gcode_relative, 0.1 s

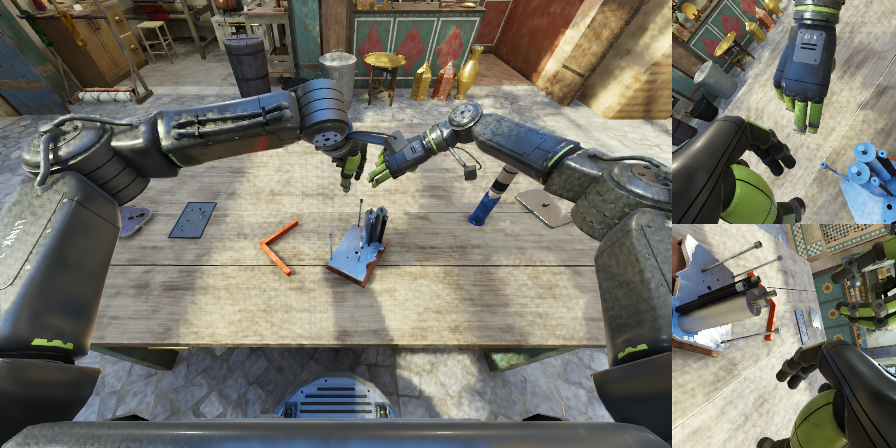R 610 -135 151, 41 30 -86, -46 89 9, 58, tips 15 10 124, 24 83 126, 7 83 125, -10 41 66, -21 39 60. L 511 -35 227, 4 3 -100, -92 39 -3, 29, tips 15 -25 125, 23 -69 126, 6 -69 125, -10 -41 66, -21 -39 60. Base. Head 0 50. Camera 101 -4 569, 64 0 -77, 0 -100 0

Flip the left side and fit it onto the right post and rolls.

T1 G91 G1 X0.0 Y0.0 Z0.0 A0.0 B0.0 C0.0 S58.3
M100 (base) 2.0 25.8 0.0
